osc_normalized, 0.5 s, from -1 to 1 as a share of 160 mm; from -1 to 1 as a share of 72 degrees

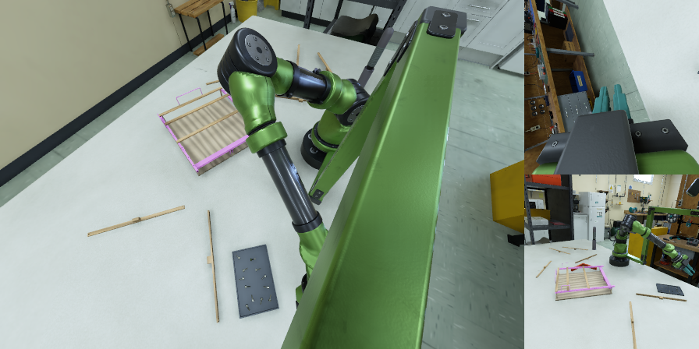R -161 507 85, -48 62 -63, 69 -17 -70, 11. Camera 12 444 528, 23 -41 -88, -87 -49 0

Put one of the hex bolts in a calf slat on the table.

[0.181, 0.061, -0.029, 0.131, -0.091, -0.126, 0.76]
